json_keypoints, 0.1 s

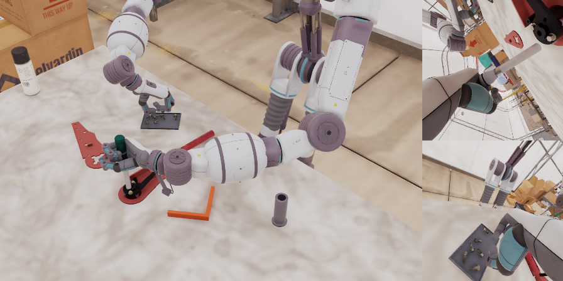R 460 -294 819, 0 0 -100, -79 62 0, 5, tips 24 40 133, 26 76 136, 9 54 92. L 847 -104 970, 88 -48 3, 48 88 -5, 0, tips 47 -77 128, 30 -52 80, 7 -50 80. Base. Camera 1337 900 1970, -52 -54 -66, -70 71 -3
{"right": {"points": [460.5, -294.3, 938.6, 470.1, -302.1, 818.6, 450.6, -286.8, 818.6], "thumb": [24.3, 40.0, 133.4], "index": [26.3, 76.3, 135.8], "middle": [8.9, 54.1, 92.4]}, "left": {"points": [741.6, -46.8, 966.4, 851.9, -95.2, 969.4, 842.3, -112.7, 970.4], "thumb": [47.4, -77.2, 127.9], "index": [29.7, -51.6, 79.8], "middle": [7.1, -50.0, 80.0]}, "base": [0.0, 0.0, 0.000]}

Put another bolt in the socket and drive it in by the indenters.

{"right": {"points": [466.2, -299.9, 938.3, 475.0, -309.1, 818.4, 458.3, -290.7, 818.3], "thumb": [24.3, 40.1, 133.4], "index": [26.2, 76.4, 135.8], "middle": [8.9, 54.3, 92.4]}, "left": {"points": [741.4, -46.7, 967.2, 851.7, -94.9, 969.5, 842.2, -112.5, 970.5], "thumb": [46.1, -79.5, 125.7], "index": [30.5, -58.5, 73.7], "middle": [7.0, -50.1, 79.0]}, "base": [0.0, -0.1, 0.000]}
